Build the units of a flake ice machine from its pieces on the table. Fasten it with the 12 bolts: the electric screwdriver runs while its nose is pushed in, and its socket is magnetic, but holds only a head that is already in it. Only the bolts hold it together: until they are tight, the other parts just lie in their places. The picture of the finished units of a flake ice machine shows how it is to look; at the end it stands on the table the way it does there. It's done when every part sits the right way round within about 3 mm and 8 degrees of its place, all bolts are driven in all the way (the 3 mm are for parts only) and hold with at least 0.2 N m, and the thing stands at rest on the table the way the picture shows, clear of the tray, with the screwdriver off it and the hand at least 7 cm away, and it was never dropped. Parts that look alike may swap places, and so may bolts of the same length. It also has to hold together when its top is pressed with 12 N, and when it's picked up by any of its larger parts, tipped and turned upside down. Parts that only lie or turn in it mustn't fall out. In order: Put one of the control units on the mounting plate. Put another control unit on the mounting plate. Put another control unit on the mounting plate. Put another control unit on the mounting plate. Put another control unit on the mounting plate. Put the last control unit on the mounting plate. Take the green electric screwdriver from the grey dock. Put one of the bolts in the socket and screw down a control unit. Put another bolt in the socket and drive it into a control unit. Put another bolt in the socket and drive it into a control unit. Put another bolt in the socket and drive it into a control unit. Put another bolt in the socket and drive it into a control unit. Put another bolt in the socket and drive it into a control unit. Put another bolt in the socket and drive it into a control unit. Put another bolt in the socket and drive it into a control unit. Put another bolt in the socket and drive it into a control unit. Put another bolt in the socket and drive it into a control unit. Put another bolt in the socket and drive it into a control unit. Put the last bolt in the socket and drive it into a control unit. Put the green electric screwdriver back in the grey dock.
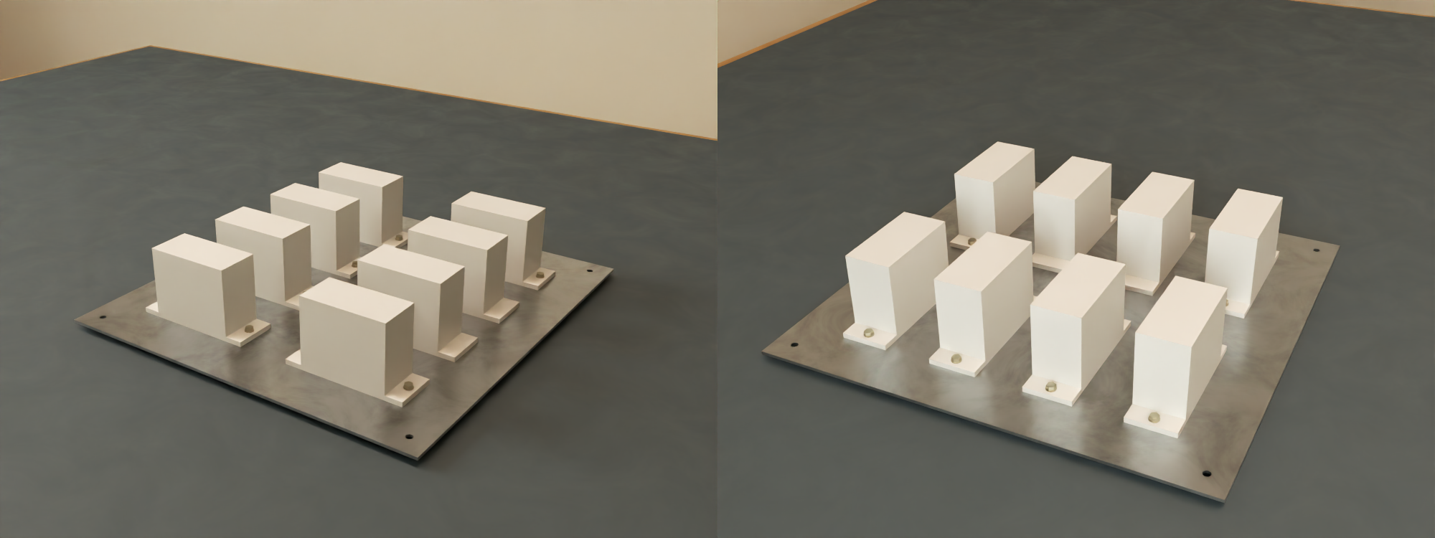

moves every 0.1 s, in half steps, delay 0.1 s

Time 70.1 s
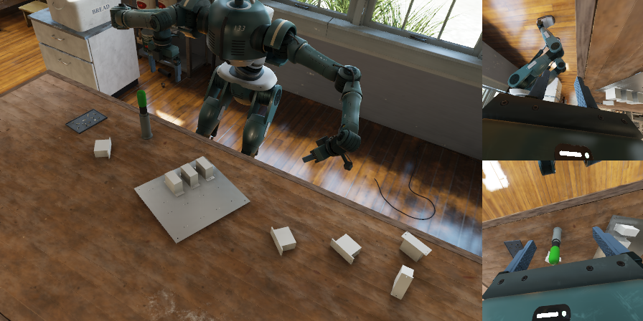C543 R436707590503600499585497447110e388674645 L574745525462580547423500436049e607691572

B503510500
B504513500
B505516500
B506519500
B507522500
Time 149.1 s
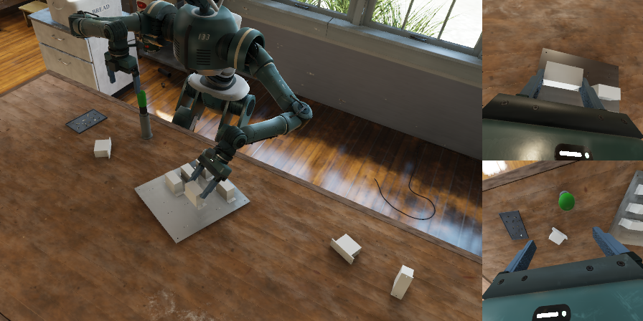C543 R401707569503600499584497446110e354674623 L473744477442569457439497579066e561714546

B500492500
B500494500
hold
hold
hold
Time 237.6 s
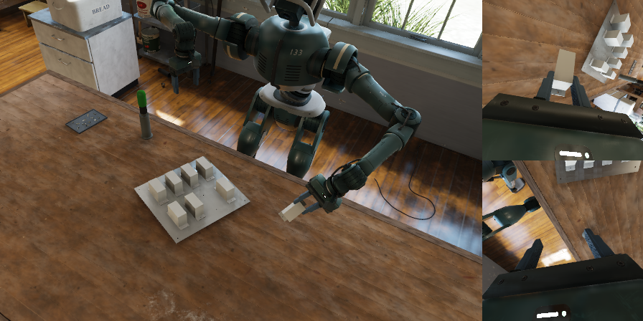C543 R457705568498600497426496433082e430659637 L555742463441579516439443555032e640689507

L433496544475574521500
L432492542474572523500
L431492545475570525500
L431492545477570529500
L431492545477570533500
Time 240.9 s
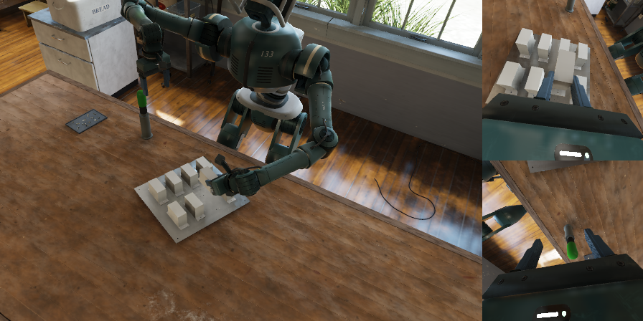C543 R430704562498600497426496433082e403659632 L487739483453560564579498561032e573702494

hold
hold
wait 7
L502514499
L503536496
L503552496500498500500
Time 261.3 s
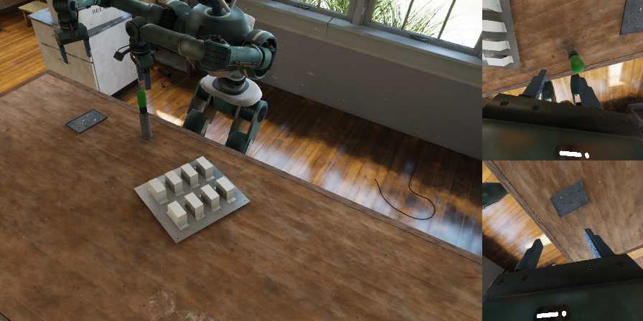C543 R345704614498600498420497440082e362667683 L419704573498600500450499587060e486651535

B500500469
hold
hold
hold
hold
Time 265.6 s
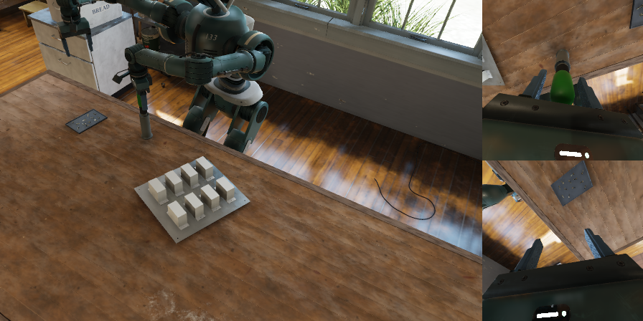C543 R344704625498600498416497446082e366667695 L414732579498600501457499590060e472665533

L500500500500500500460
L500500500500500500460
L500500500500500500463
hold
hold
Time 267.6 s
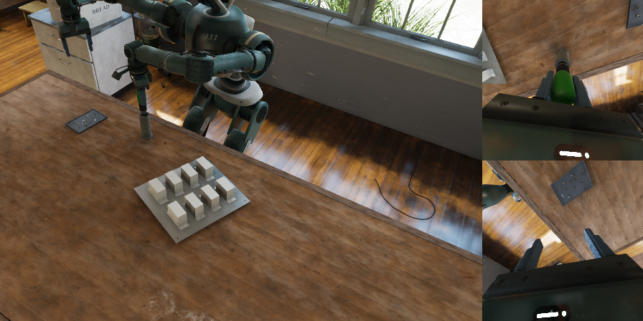C543 R344704625498600498416497446082e366667695 L414727579498600501457499590035e473662534

L498488501
hold
hold
hold
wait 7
L502488499
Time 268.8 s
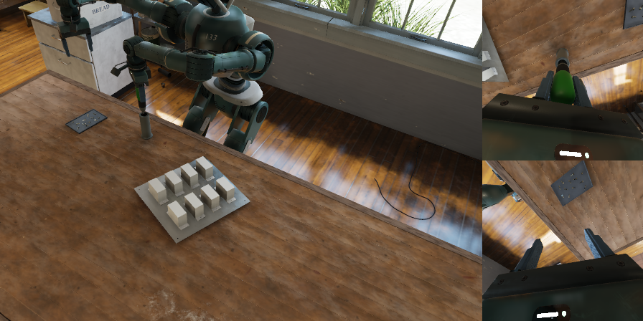C543 R344704625498600498416497446082e366667695 L414724579498600500457499590035e473661534

L502474499
L500450500
L499430503
L500414500
L501412497
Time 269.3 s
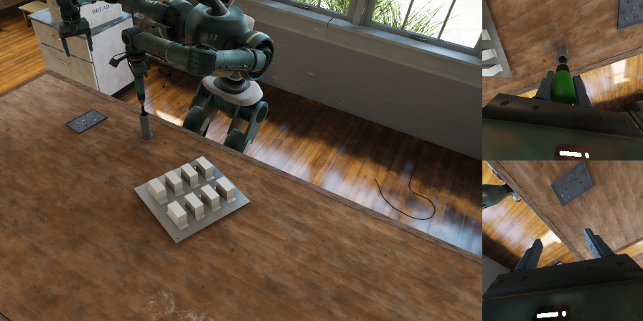C543 R344704625498600498416497446082e366667694 L414713579498600501457499590035e474657535

L503422485
L506438469
L510462444
L513482424
L517500406
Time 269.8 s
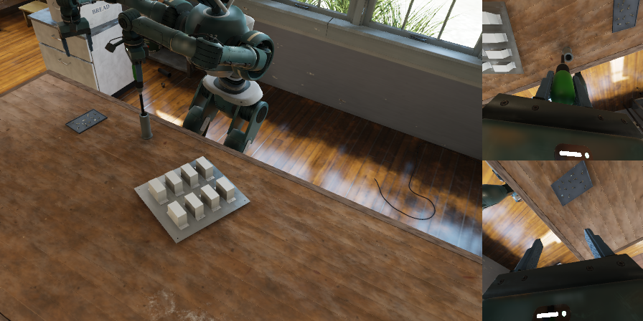C543 R344704625498600498416497446082e366667695 L416697570498600500457499590035e479650534

L519510398
L522516394
L522518394
L519518403
L517514411
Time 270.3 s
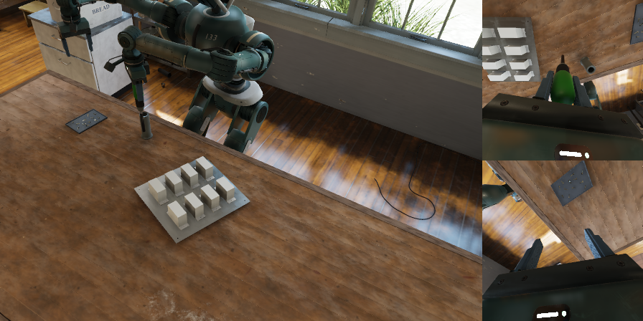C543 R344704625498600498416497446082e366667695 L421701543498600501457499590035e491655524

L512510427
L509508442e518504492
L507504462
L504500477
L501500490
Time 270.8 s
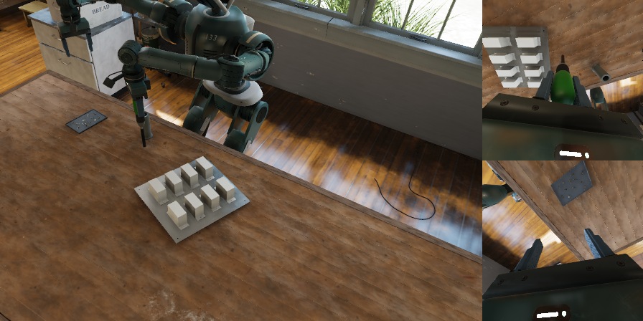C543 R344704625498600498416497446082e366668694 L423703528498600501457499590035e497658521

L501500497
hold
hold
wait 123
R499504498500498500460
R499514494500490500460
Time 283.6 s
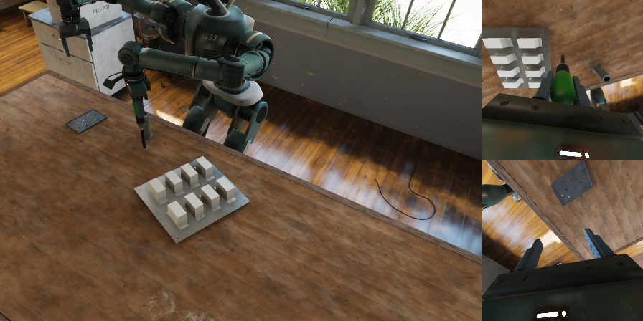C543 R344704625498600498416497446082e366668694 L423703527498600501457499590035e497658520

R497528486500478500460
R495552475500462500460
R492574465500446500460
R490588457500436500460
R490594453500430500464
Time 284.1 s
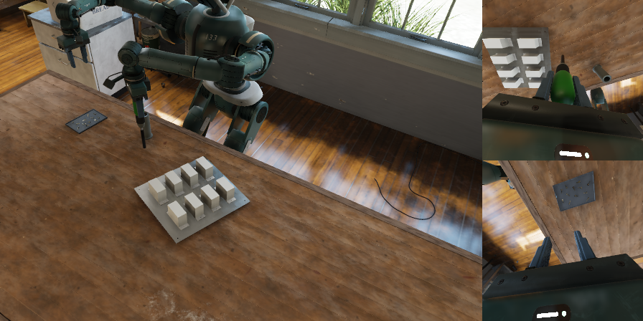C543 R343717618499600498437497422041e365669691 L423703527498600500457499590035e497658520

R492596452498428501500e485510456
R493596454497428499500
R491596455498428501500
R490598453498428501500
R490596453498430501500
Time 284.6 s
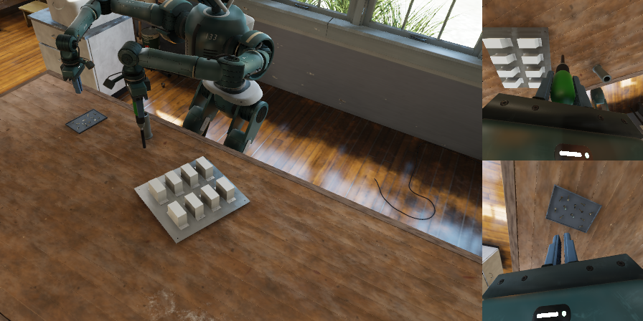C543 R341743605501600497498497400008e361673679 L423704527498600500457499590035e497658520

R493590458500438500500
R495580471500456500500e496524452
R497566481498474501500
R498546492
R501528497
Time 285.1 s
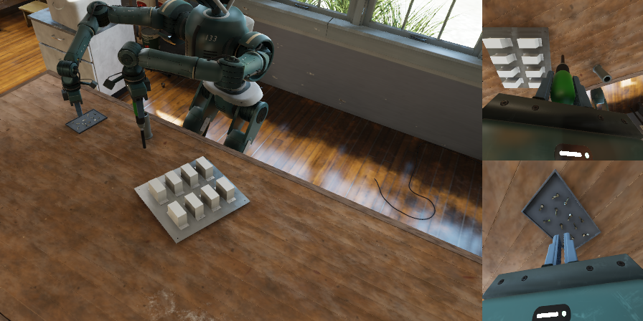C543 R340764597502600498539497408008e359680666 L423704527498600501457499590035e497659521

hold
R500502500500500500500
hold
hold
R500500500
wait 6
R501502502
R504506503500498500500
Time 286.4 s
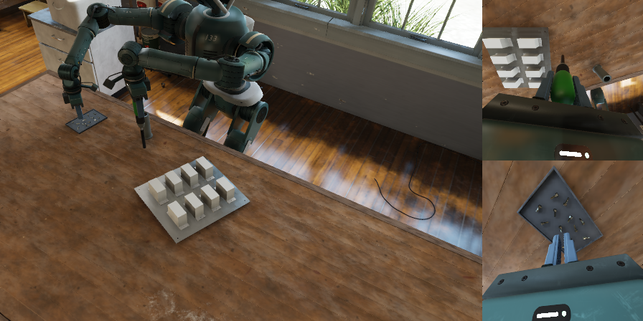C543 R340766597502600498539497408008e359682665 L423703527498600501457499590035e497658521

R505512502
R505516502500498500500
R504514503
R501512502
hold
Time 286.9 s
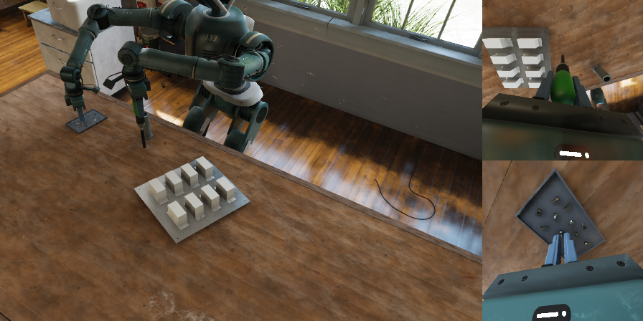C543 R341769598502600498540497408008e359683665 L423703527498600501457499590035e497658521

hold
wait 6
R500502500
R500504500
R500506500
R500506500
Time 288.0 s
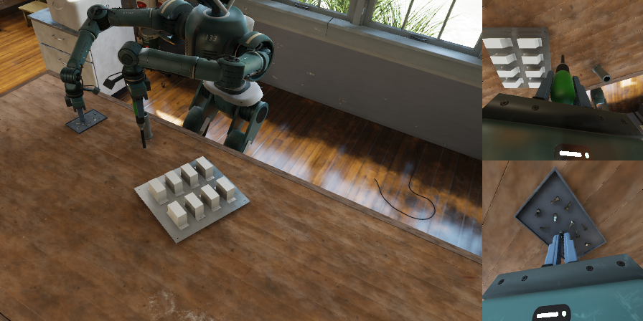C543 R341770598502600498540497408008e359684664 L423703527498600501457499590035e497658521

hold
R500504500
R500506500
hold
R500500500
hold
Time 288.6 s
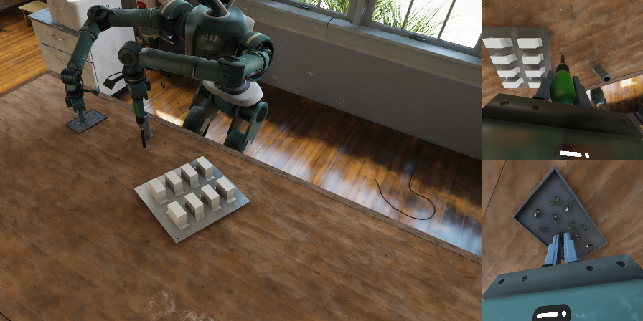C543 R341771598502600498540497408008e359684664 L423704527498600501457499590035e497658521

hold
hold
hold
hold
hold
hold
hold
hold
R500500500500500500492
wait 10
R502496499
R502488499
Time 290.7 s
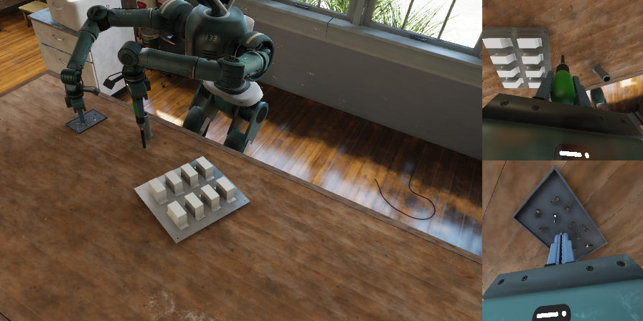C543 R341771597502600498540497408002e359684664 L423703527498600501457499590035e497658521

R504476498499500498500
R508466493498502496500
R524468478494510489500
R547474456488518479500
R569482439485522469500
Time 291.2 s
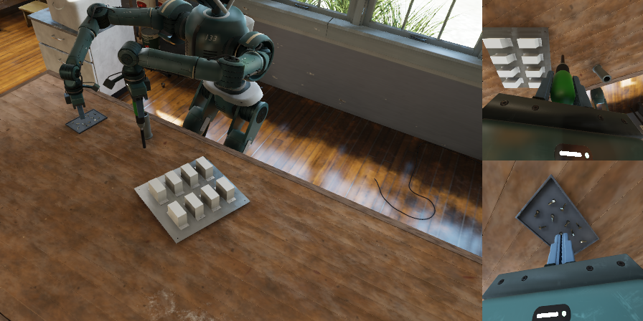C543 R343765595505600496537494407002e359682665 L423703527498600501457499590035e497658521

R582488430484526463500
R585490426485526460500
R585488423485528460500e503518469
R585488423487526459500 Le500500500
R585488421489526456500e505528463
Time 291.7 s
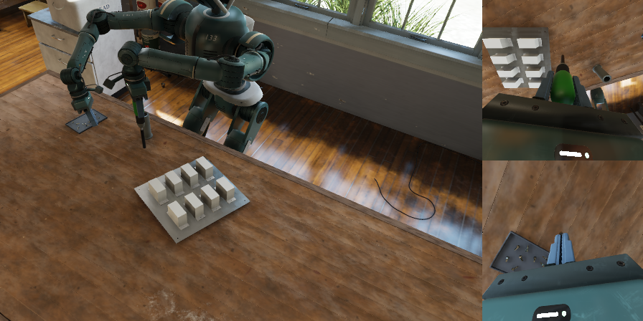C543 R363762577533592478510474404002e359687659 L423703527498600501457499590035e497658520

R582490425491524455500 Le499506503
R581482423492524456500
R583482427494522455500
R584486429495520455500
R579482429496518452500
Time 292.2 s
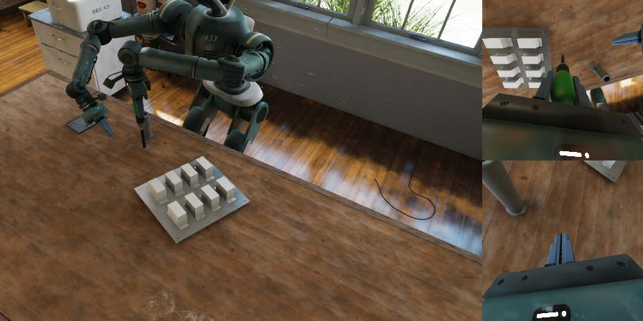C543 R385758557560571462477469408002e361695648 L423703527498600500457499590035e497658521

R579482429496518452500
R579482429499516453500
R580482426501514452500
R574482432500512454500
R566484438500510459500
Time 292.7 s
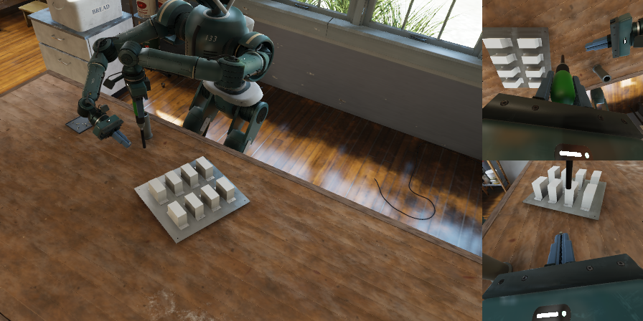C543 R406754538578540451453484413002e369708636 L423703527498600500457499590035e497659521

R556486448501506465500
R546490459501504472500
R532492471500504479500e527516474
R520496482499502487500
R509496491
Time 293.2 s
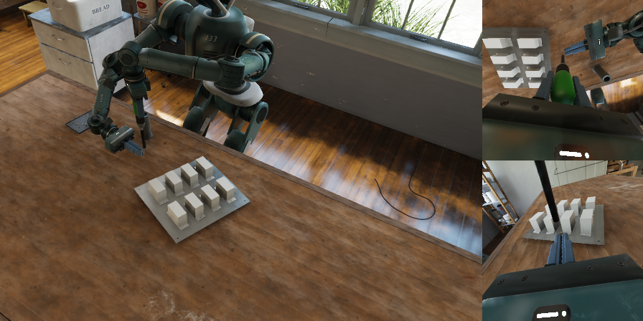C543 R420751526583516446446500416002e379718626 L423703527498600501457499590035e497658521

R504500498501500497500
hold
R500500500
hold
hold
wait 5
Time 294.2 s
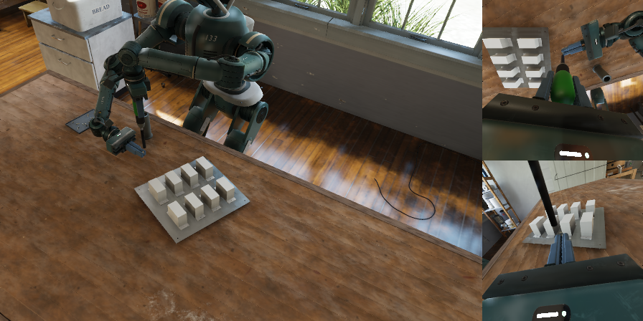C543 R421751524583513446446502416002e380718624 L423703527498600501457499590035e497658521

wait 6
L499500498
L496504497
L494508497
L493512495
L493512495
L496508497
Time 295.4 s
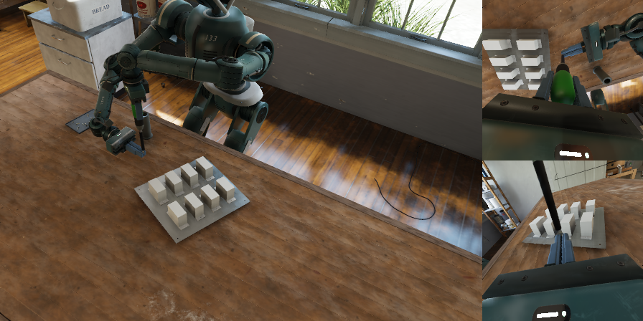C543 R421751524583513446446502416002e380718624 L422706526498600501457499590035e496659521

L500506500
L501508502
L500510500
L500510500
L500512500
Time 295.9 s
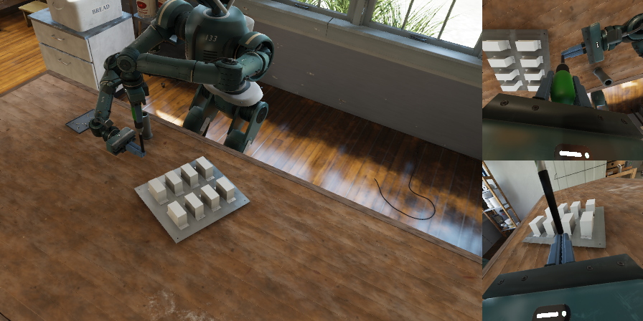C543 R421751524583514446446502416002e380718624 L422708526498600501457499590035e495661520

L500514500
L500512500
L500510500
hold
L500506500
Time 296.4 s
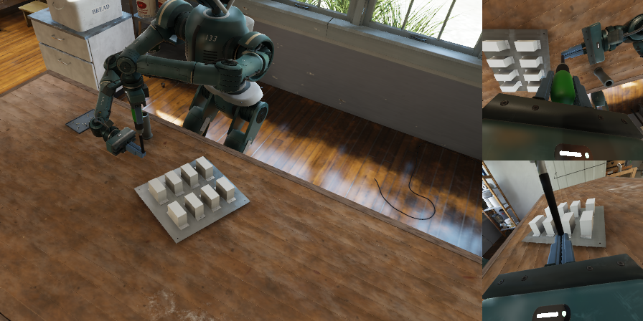C543 R421751524583514446445502416001e380718624 L422709526499600501457499590035e495661520

L500502500
L500498500
L500496500
L501496502
hold
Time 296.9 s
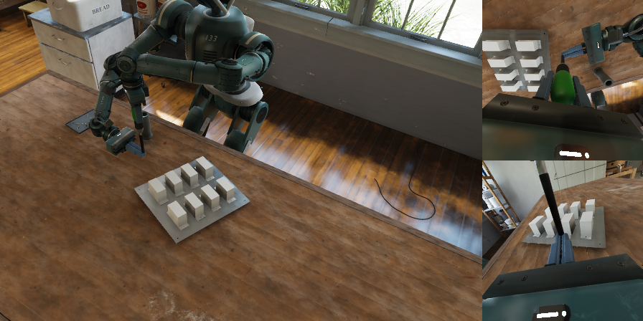C543 R421751524583514446445502416001e380718624 L422708526499600501457499590035e495661520

hold
hold
hold
hold
hold
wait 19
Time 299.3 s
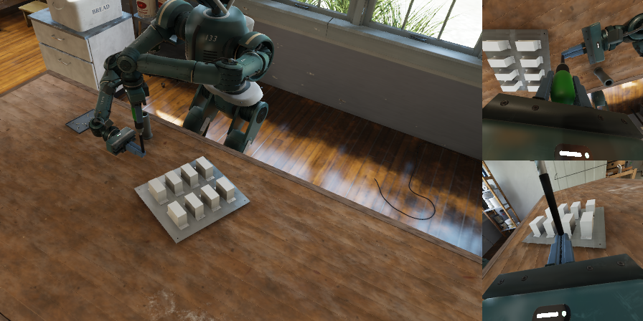C543 R421751524583514446446502416001e380718624 L422708526498600500457499590035e496661520

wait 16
R500498500500500500514
R500498500500500500508
hold
hold
R497498504 L500496500
R490498508 L502486499
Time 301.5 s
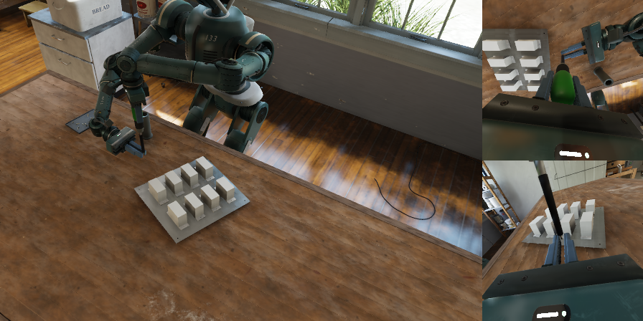C543 R421751524583514446446502416008e380718624 L422708526499600501457499590035e496661520

R476498515504502500500 L514482492
R463500527519504497500 L542484481
R452502540537508493500 L574494468
R448506551562512489500 L592500460
R445510558582520487500 L600504458
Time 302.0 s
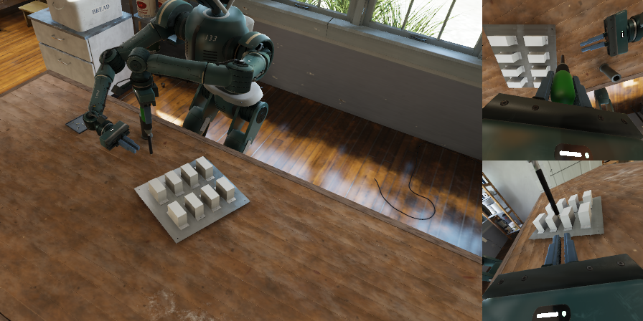C543 R412751531582521446442519421008e375715630 L433706521498600500457499590035e504660518

R444512560590526485500 L602504457
R444514563590532485500e461422537 L602504457
R445512562588538486500 L601504456
R444510563585544488500 L601504456e595514507
R444512563583548489500 L601504456
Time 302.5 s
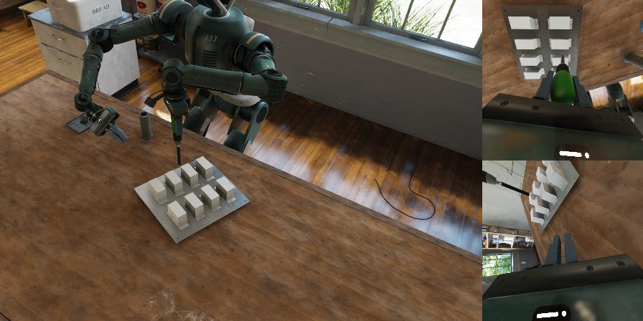C543 R398754548572551453434572478008e364697640 L459708510498600500457499590035e530665514

R444514563579550490500 L602504457
R443512561577554494500 L602506457
R441510562575560495500e495438521 L601506456
R441510562571564497500e496456530 L601506456
R444510563567568497500e495474537 L598506458
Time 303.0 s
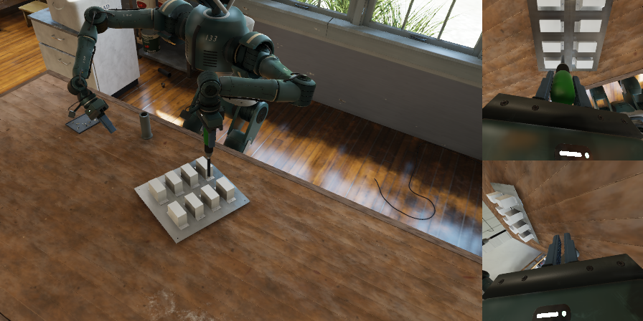C543 R383757566555576465450563559008e361679648 L486710498498600501457499590035e553671519

R443508561564572499500e494482540 L589512462e560520531
R441508562561576503500e494488540 L577522469
R443508561556578506500e496494539 L552534478
R442512564552580508500e497502540 L530548488
R442508564549582510500e496508543 L513552495
